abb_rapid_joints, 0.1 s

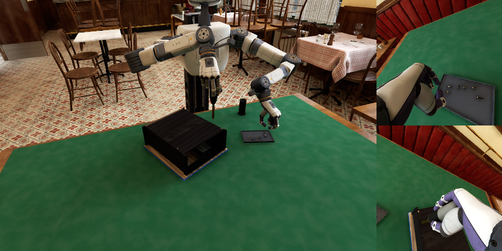R joints 93 40 -73 106 63 -97 77, 578 -153 1047, -1 8 -100, 96 -26 -3, 25, tips 15 23 124, 24 61 126, 7 65 126, -10 43 56, -22 42 51. L joints 65 38 -82 104 32 -79 100, 595 129 803, 9 -20 -98, -90 -44 1, 4, tips 17 -33 106, 18 -62 108, 6 -43 73, -10 -40 66, -21 -39 59. Torso joints 624. Base. Camera 1361 -492 1441, -80 22 -55, 29 96 -4
T_ROB_R: MoveAbsJ [93.2,40.1,-73.3,106.4,62.9,-96.7,77.1], vmax, fine, tool0;
T_ROB_R: g_MoveTo 24.9;
T_ROB_R: Set_thumb [14.7,23.0,124.0];
T_ROB_R: Set_index [23.8,61.0,125.7];
T_ROB_R: Set_middle [6.5,64.7,125.8];
T_ROB_R: Set_ring [-10.0,42.9,55.9];
T_ROB_R: Set_little [-21.9,41.5,50.9];
T_ROB_L: MoveAbsJ [65.5,37.9,-81.8,104.0,32.4,-78.9,100.1], vmax, fine, tool0;
T_ROB_L: g_MoveTo 4.5;
T_ROB_L: Set_thumb [17.0,-32.9,105.9];
T_ROB_L: Set_index [18.1,-61.7,107.7];
T_ROB_L: Set_middle [5.9,-43.1,73.4];
T_ROB_L: Set_ring [-9.9,-40.1,65.8];
T_ROB_L: Set_little [-21.5,-39.0,59.2];
Set_torso [624.3];
Set_base [0.0,0.0,0.0];

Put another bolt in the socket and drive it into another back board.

T_ROB_R: MoveAbsJ [92.6,40.7,-73.8,107.2,62.0,-96.5,76.5], vmax, fine, tool0;
T_ROB_R: g_MoveTo 10.2;
T_ROB_R: Set_thumb [17.3,47.9,116.8];
T_ROB_R: Set_index [21.9,51.4,122.8];
T_ROB_R: Set_middle [5.5,50.6,119.8];
T_ROB_R: Set_ring [-10.1,42.6,55.9];
T_ROB_R: Set_little [-21.5,41.5,51.0];
T_ROB_L: MoveAbsJ [64.6,35.5,-83.3,101.6,30.0,-81.9,101.2], vmax, fine, tool0;
T_ROB_L: g_MoveTo 4.3;
T_ROB_L: Set_thumb [17.0,-32.7,105.9];
T_ROB_L: Set_index [18.1,-61.4,107.6];
T_ROB_L: Set_middle [5.8,-43.2,73.7];
T_ROB_L: Set_ring [-9.9,-40.1,65.4];
T_ROB_L: Set_little [-21.3,-39.6,58.8];
